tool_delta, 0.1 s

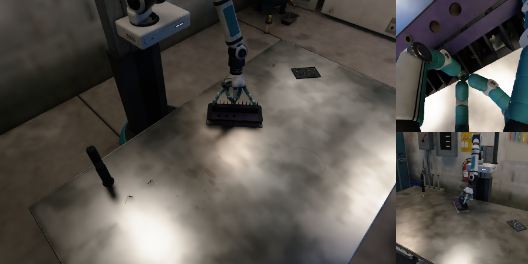R 169 910 966, -2 94 -34, 6 34 94, 17, tips 0 -16 133, 98 -33 140, 10 13 132, -10 14 132, -102 -33 138. Base. Camera 973, -1 76 65, 100 1 0

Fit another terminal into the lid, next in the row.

R501501502500500500496t500502499i501501500m497499498r504498498l497499498 B500500500
